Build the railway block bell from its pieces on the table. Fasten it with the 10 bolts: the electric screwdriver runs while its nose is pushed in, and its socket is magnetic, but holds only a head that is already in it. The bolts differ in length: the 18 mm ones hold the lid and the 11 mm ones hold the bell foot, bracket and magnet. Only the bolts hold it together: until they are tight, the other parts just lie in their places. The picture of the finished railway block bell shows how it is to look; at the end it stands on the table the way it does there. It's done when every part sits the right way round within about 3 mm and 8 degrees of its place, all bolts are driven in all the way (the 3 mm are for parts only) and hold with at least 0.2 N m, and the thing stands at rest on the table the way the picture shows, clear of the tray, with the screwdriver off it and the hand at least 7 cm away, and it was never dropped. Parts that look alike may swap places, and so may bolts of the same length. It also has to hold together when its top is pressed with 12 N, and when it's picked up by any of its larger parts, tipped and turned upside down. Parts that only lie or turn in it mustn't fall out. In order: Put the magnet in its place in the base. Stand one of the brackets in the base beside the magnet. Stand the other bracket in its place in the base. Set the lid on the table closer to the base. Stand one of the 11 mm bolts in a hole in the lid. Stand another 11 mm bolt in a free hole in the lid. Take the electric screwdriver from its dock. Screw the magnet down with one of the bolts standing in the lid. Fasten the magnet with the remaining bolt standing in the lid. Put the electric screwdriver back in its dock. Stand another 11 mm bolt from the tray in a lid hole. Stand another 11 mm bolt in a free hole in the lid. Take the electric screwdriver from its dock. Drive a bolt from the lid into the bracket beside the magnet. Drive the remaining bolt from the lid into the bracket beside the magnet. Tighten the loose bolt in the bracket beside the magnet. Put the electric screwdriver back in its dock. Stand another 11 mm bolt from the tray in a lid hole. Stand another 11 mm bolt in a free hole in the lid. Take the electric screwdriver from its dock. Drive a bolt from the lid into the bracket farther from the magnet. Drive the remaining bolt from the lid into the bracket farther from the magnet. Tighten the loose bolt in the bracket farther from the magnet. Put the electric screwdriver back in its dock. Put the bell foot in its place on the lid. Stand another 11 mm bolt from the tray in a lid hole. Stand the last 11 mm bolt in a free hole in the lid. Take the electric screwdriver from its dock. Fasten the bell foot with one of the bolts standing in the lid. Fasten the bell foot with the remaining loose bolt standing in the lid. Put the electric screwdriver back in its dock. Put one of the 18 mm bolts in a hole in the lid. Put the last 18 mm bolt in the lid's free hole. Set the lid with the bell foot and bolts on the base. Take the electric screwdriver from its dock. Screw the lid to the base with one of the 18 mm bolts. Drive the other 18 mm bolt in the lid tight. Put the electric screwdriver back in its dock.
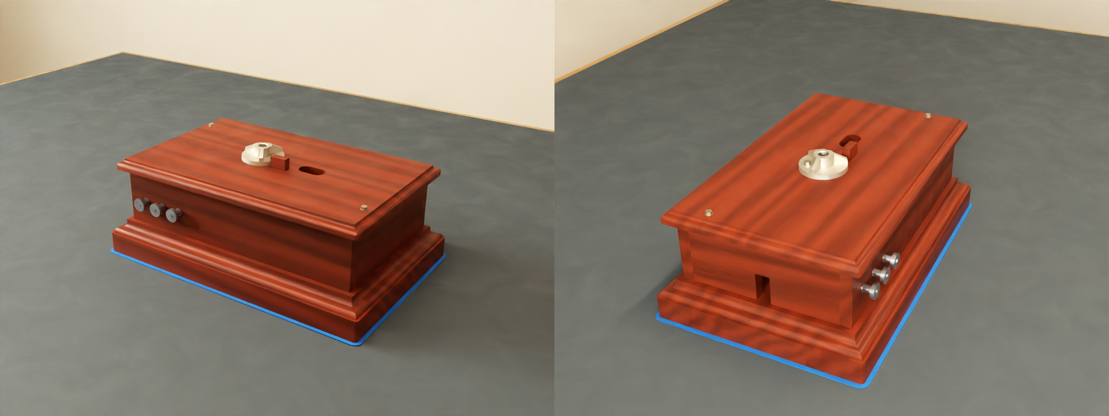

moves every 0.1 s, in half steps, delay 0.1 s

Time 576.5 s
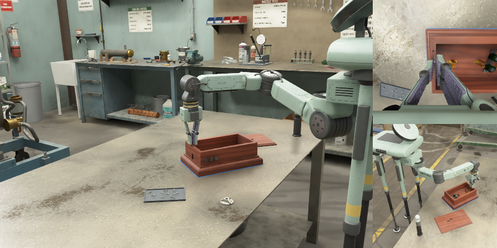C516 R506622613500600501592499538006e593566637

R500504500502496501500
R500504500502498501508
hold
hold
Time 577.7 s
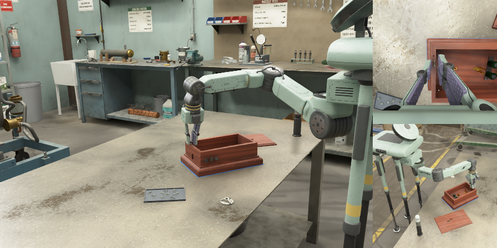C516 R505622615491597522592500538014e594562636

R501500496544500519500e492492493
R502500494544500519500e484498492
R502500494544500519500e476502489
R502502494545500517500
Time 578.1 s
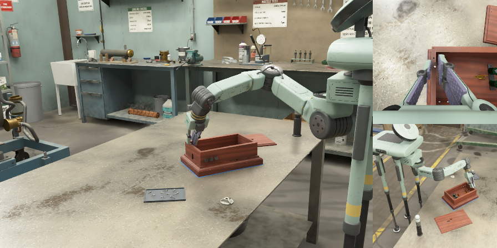C516 R506622614478583552592500539014e593561635

R500502494543500517500
R502502494543500517500
R504504495543502517500
R501504496539502515500
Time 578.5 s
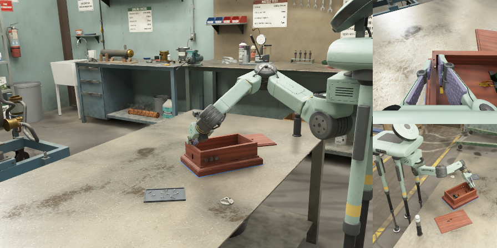C516 R506622613468558575592500539014e586558630

R500502496528500511500
R501502498517500506500
hold
hold
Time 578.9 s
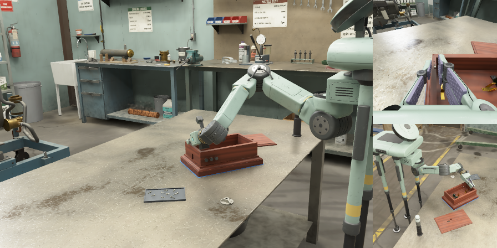C516 R506623613465540584592500538014e578558625

hold
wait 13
R501500498500500500496
R500502500
hold
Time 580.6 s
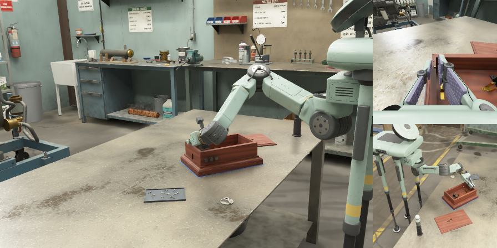C516 R506623613465541584592500538012e578558625

R500502500
R500502500500500500490
hold
hold
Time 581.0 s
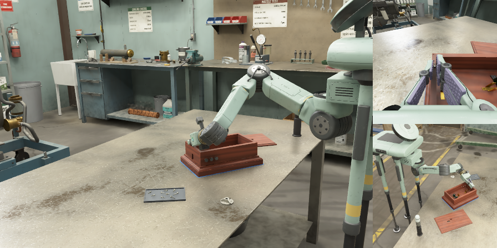C516 R506623613465541584592500538007e578559625

hold
hold
hold
hold
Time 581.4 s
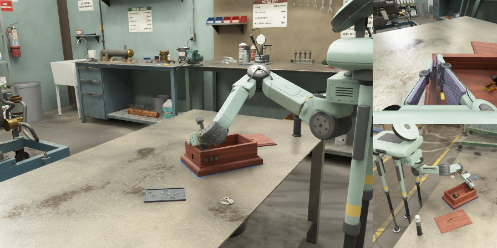C516 R506623613465541585592500538006e578559625

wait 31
R500500500
R500498500
R500492500
R502482505499498497500
R505472510497498492500
R510466525489494483500
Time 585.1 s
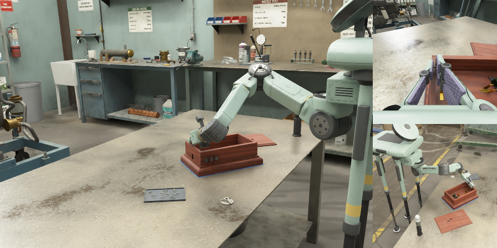C516 R507620614466543584592498539006e581556625

R514464542485490473500e570490540
R522472564480486464500e591514559
R530482584475482458500e600528562
R534492595475480458500
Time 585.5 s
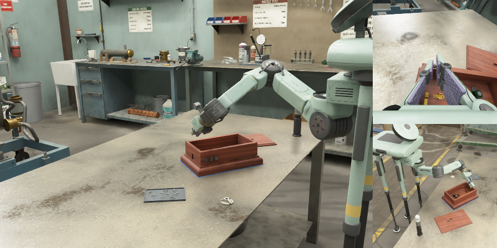C516 R510614624470560574586484548006e593556633

R535502597476480463500e587526540
R536510602476478463500e579548539
R536516602475478465500
R535520599475476469500
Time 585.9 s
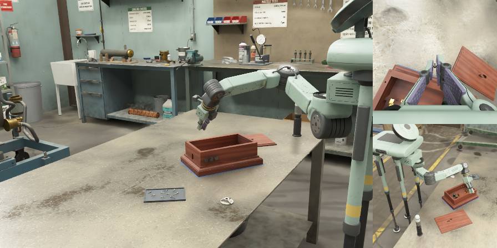C516 R518615646480580557571471565006e613563643

R533520592477476472500
R535526593476476474500
R535532593474476473500
R537536594473474475500
